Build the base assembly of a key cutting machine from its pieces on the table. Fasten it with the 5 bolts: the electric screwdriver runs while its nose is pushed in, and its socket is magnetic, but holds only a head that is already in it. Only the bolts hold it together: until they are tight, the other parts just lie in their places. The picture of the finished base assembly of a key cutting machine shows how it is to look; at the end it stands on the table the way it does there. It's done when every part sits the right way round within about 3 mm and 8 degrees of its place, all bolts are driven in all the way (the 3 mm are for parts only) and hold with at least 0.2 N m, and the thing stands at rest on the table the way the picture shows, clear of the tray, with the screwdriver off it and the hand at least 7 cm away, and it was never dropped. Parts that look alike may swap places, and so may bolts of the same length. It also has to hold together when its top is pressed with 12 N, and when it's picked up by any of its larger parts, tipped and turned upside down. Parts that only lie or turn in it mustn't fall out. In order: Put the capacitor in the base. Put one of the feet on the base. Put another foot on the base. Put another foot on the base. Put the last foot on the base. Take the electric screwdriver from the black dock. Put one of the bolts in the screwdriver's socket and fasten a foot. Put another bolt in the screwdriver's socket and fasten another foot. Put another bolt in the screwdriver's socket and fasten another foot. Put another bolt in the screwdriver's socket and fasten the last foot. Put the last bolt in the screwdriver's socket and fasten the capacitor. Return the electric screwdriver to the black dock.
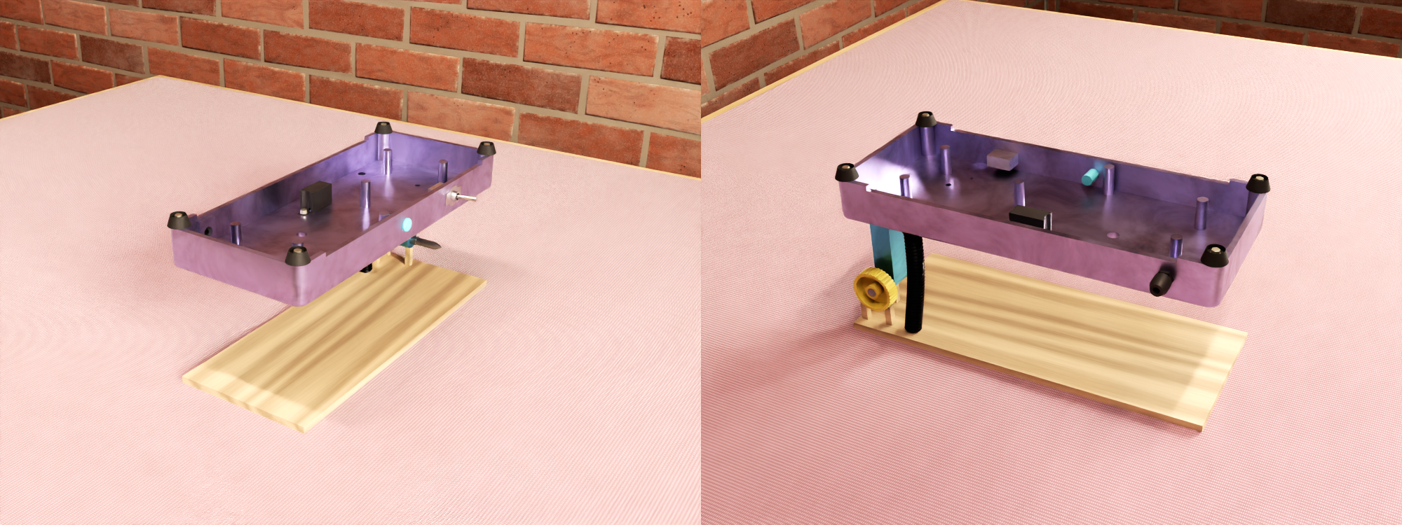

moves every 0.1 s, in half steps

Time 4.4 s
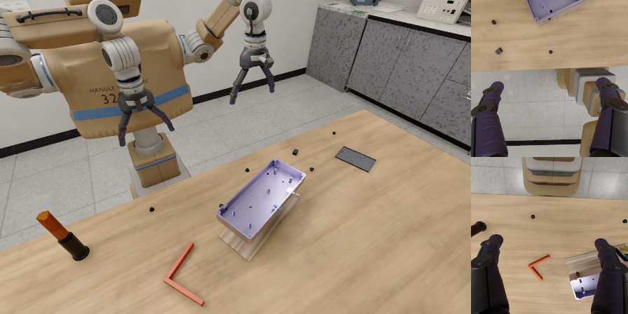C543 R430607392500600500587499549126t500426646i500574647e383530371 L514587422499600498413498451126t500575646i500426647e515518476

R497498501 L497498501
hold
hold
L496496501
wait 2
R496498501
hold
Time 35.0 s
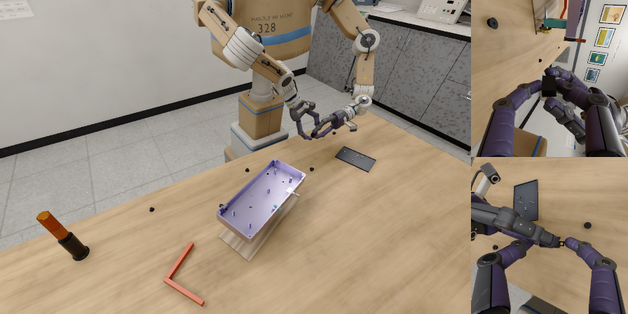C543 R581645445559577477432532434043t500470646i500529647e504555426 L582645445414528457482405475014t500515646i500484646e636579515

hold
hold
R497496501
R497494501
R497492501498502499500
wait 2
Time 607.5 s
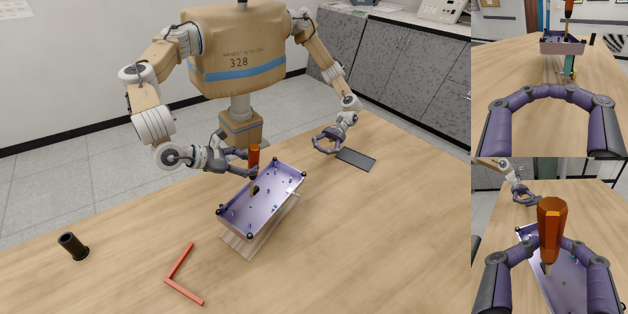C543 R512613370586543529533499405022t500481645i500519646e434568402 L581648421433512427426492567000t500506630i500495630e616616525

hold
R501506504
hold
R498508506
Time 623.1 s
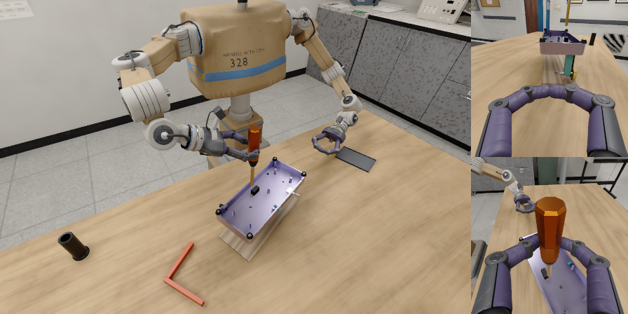C543 R511598370585543529532500405022t500481645i500519646e433561402 L581648420433512427426492567000t500506630i500495630e616616525

L498498506501498498500
L494500517501496498500t500500499i500500499
L490502532503494497500t500506500i500494500
L482506555504488493500t500509501i500491500
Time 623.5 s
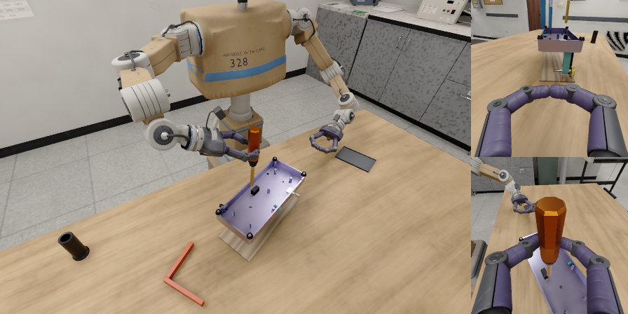C543 R511598370585543529532500405022t500481645i500519646e433561402 L580648424436515425423493564000t500509629i500493630e615618530

L473512576506484489500t500508501i500491501
L468514593508480488500t500511501i500488500
L466514598508478488500t500506500i500493500
L468512593508478488500t500511500i500489500
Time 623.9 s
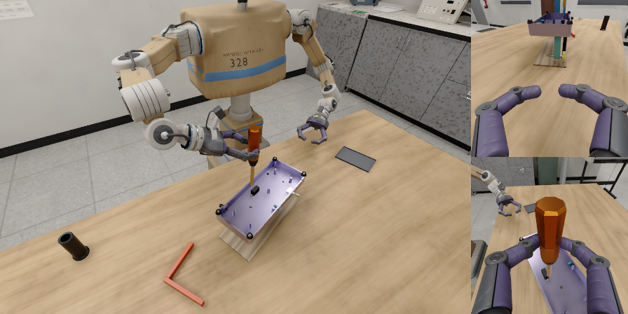C543 R511598370585543529533500405022t500481645i500519646e433561402 L574652443449525418415497552022t500520630i500481630e613621553

L472512579507482490500t500505500i500494501e482488580
L480508556504488493500t500508501i500492500
L488506536501494496500
Lt500503500
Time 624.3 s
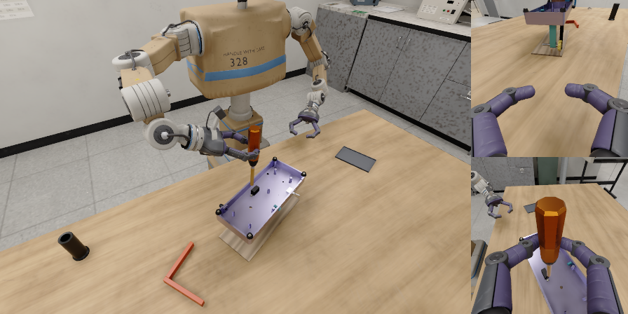C543 R512598370585543529532500405022t500481645i500519646e433560402 L571654453457530415411499545039t500528631i500473631e610618566

L498498506500498500500t500501499
hold
hold
hold
hold
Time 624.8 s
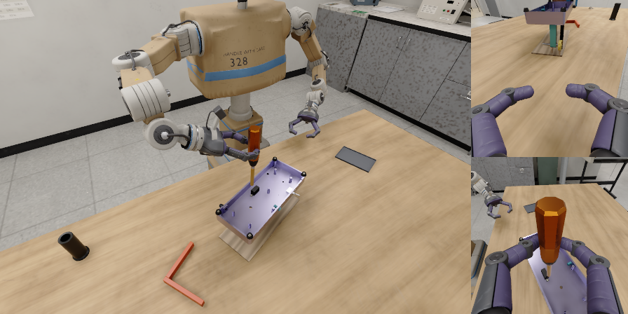C543 R512598370585543529532500405022t500481645i500519646e433560402 L570654453457530415410499544040t500529630i500472630e609618567

Ri500461478 B500498500
B500492500
R499496504 B500484500
B500475500
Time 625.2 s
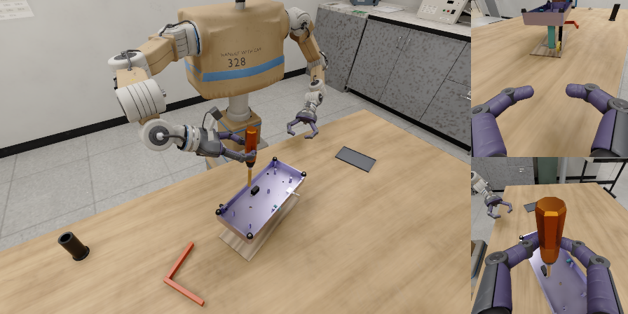C543 R508598368585543529532500405022t500481645i500519646e431560401 L567654452457530415410499544040t500529630i500472630e607618565

B500465500
B500457500
B500450500
B500444499
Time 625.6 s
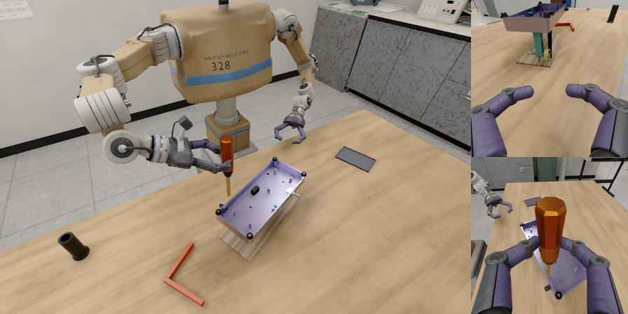C543 R492598359585543529532500405022t500481645i500519646e416560392 L550654442457530415410499544040t500529630i500472630e592618557

B500439499
B500432500
B500429500
B500427500
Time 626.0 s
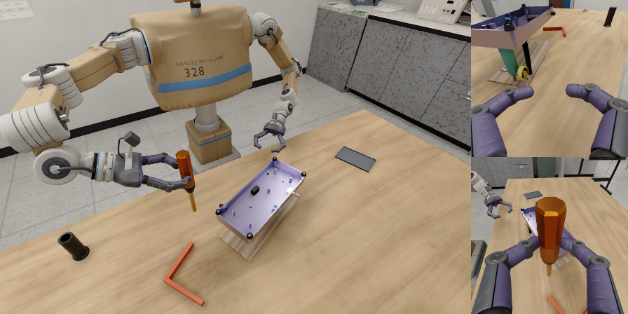C543 R467598345585543529532500405022t500481645i500519646e392560379 L526654428457530415410499545040t500529630i500472630e568618544

B500426499
B500427499
B500426500
B500430500
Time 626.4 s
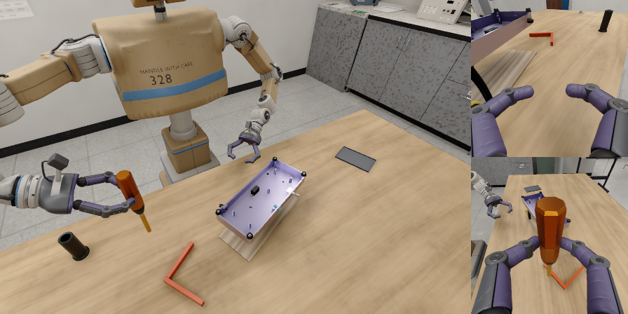C543 R440598330585543529532500405022t500481645i500519646e365560364 L499654413457530415410499545040t500529630i500472630e542618529

L501498503 B500433500
B500439500
B500444500
B500450499
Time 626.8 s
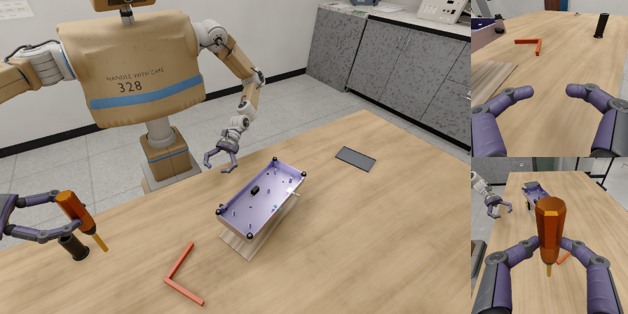C543 R419598318585543529532500405022t500481645i500519646e343560352 L478654401457530415411499545040t500529630i500472630e519618516

B500456499
B500464500
B500473500
B500483500
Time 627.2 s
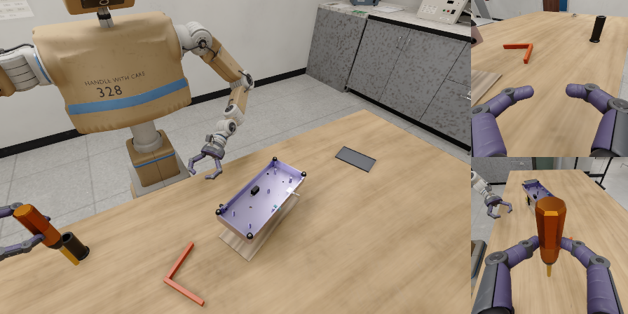C543 R406598311586543529532500405022t500481645i500519646e329560344 L465654394457530415411499545040t500529630i500472630e506618508

B500491500
hold
hold
hold
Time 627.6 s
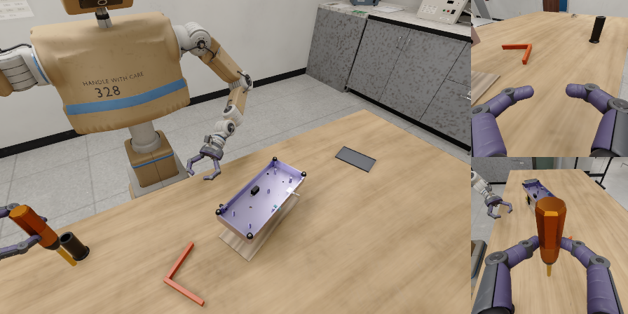C543 R406598311585543529532500405022t500481645i500519646e327560343 L465654394457530415411499545040t500529630i500472630e504618507

hold
hold
hold
hold
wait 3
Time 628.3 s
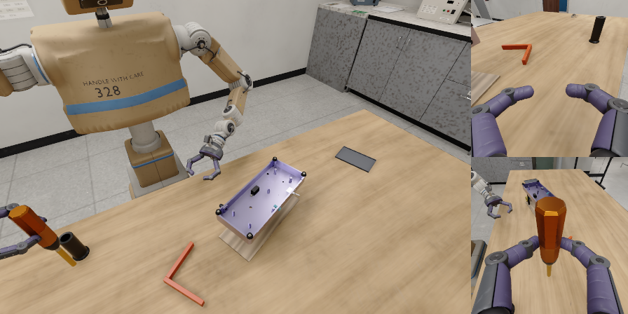C543 R405598311585543529532500405022t500481645i500519646e327560343 L465654394457530415411499545040t500529630i500472630e504618507

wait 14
R495498509
R487502515
R472508527e451522509
R457514541
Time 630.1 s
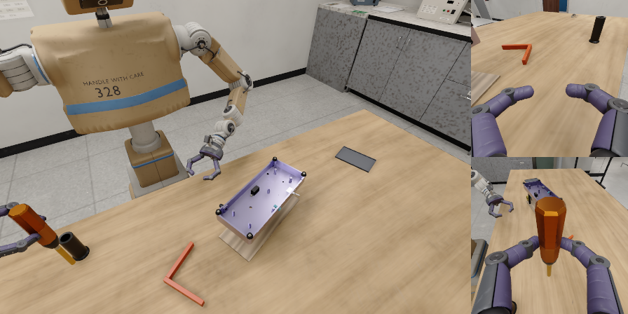C543 R403599313585543529532500405022t500481645i500519646e322563344 L465654394457530415411499545040t500529630i500472630e504618507

R442518555
R436522561503498499500
R433526564
R432528566
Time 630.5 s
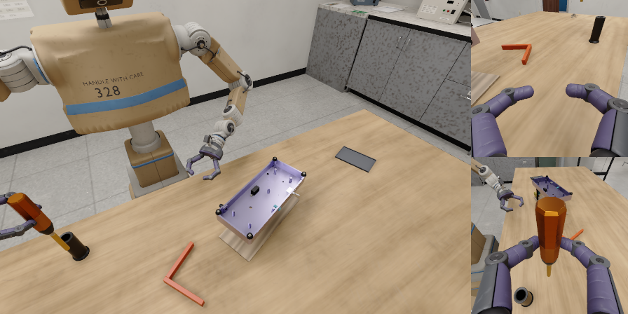C543 R390605324585543529532500405022t500481645i500519646e303571352 L464654394457530415411499545040t500529630i500472630e504618507

R434524563
R439520558
R454514546
R468510534502496501500
